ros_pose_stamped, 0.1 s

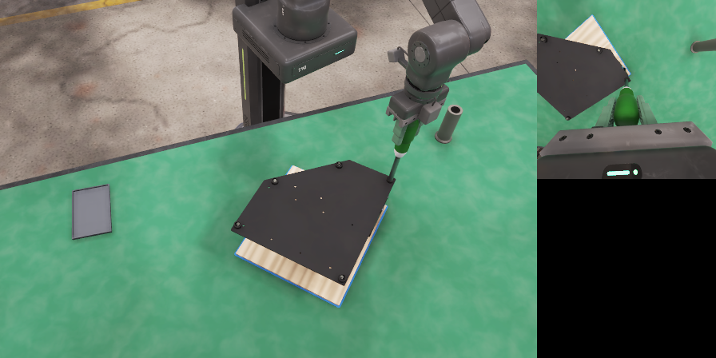R 590 -108 293, 0 0 -100, -1 100 0, 36. Camera 996 -699 1057, -49 31 -81, 53 85 0
pose: {position: {x: 0.5899, y: -0.1076, z: 0.2929}, orientation: {x: 0.006, y: -1.000, z: 0.000, w: 0.002}}
gripper: {position: 0.0361}

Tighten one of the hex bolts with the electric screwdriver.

pose: {position: {x: 0.5900, y: -0.1077, z: 0.2868}, orientation: {x: 0.006, y: -1.000, z: 0.001, w: 0.003}}
gripper: {position: 0.0262}
